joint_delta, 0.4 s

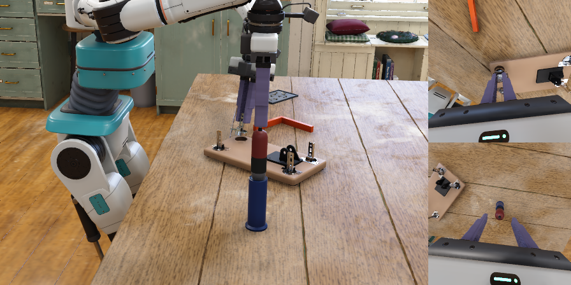R joints 94 67 -77 66 -95 106 -1, 475 -546 255, 0 1 -100, -1 -100 -1, 70. L joints 86 5 -100 80 -82 71 -52, 420 -79 84, -13 -18 -98, 82 -58 0, 15. Torso joints 354. Base. Camera 485 -1640 619, -9 93 -36, 100 10 1

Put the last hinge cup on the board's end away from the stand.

L481511503491505487476485 B500500500
